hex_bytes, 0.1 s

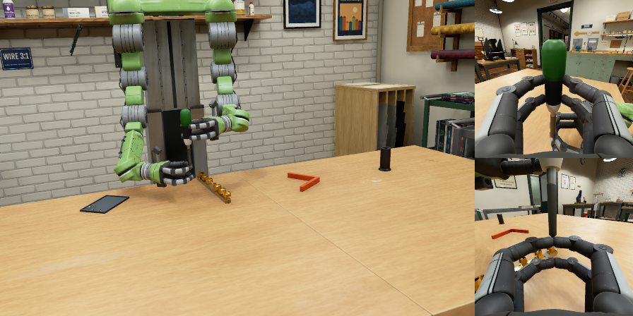R -171 388 1332, 95 0 -32, -32 0 -95, 0, tips 19 -7 129, 18 6 130, -18 6 130, -18 -6 130. L -173 245 1338, -66 -1 -75, -75 1 66, 21, tips 19 18 145, 18 -19 145, -18 -19 145, -18 19 145. Base. Camera 1242, -1 25 97, 100 5 0

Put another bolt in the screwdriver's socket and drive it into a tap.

80180980A800800800FFF800800800800800800800800800800800800800800800800800800F30800800800800800800800800800800800800800800800
